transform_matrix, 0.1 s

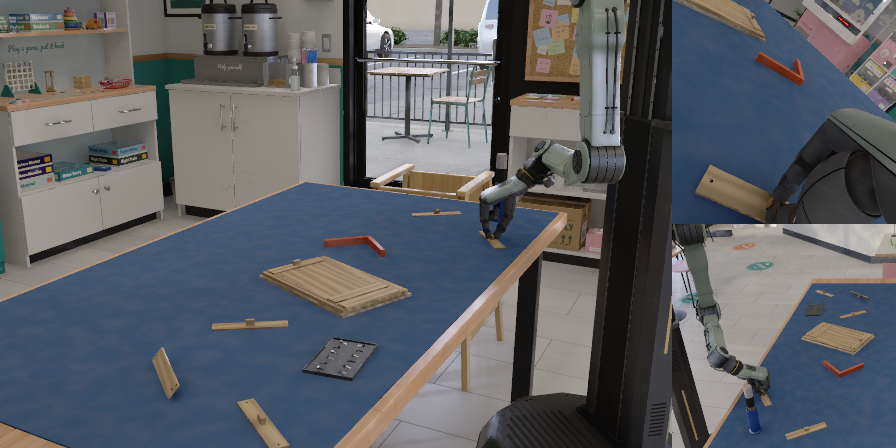R 189 -249 22, 10 0 -99, 96 -27 10, 0, tips 19 45 149, 22 67 150, 8 53 77, -14 51 68. Base. Camera 1036 1624 637, -20 -94 -28, -98 21 -1
matrix: 0.264 0.959 0.103 0.189 0.964 -0.265 -0.005 -0.249 0.023 0.100 -0.995 0.022; gripper: 0.000; thumb: 0.019 0.045 0.149; index: 0.022 0.067 0.150; middle: 0.008 0.053 0.077; ring: -0.014 0.051 0.068
base: 0.000 0.000 0.000

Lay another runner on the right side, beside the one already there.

matrix: 0.264 0.959 0.103 0.189 0.964 -0.265 -0.005 -0.249 0.022 0.101 -0.995 0.021; thumb: 0.021 0.064 0.142; index: 0.025 0.050 0.144; middle: 0.008 0.053 0.076
